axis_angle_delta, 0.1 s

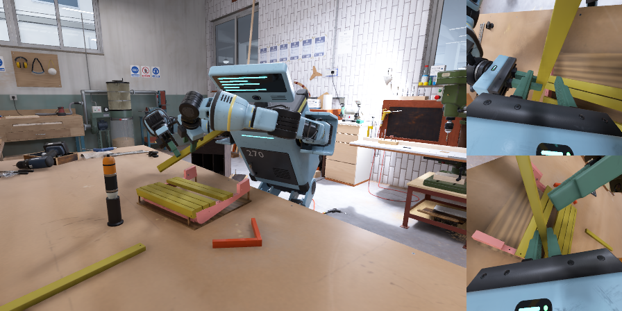R 515 -167 924, 12 78 -61, 69 37 62, 12. L 498 -119 971, -41 -53 -74, 11 78 -61, 44. Base. Camera 1213 629 1153, -78 -58 -22, -60 80 0

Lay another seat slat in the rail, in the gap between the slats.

right position: 0.0 0.0 0.0; rotation: 0.80 0.60 0.01 0.1; gripper: 0.0
left position: -0.9 -0.5 -0.8; rotation: -0.01 0.07 -1.00 0.5
